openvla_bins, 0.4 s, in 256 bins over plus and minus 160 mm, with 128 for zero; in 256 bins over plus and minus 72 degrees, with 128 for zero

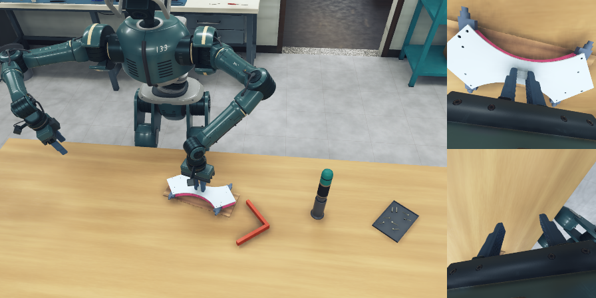R -602 -15 1374, 28 59 75, -39 -65 65, 62. L -87 142 1365, 4 69 72, -92 -25 30, 17. Base. Camera 1123, -4 -70 -72

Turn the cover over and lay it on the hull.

128 128 128 128 128 128 144 129 130 130 128 128 128 67 128 128 128
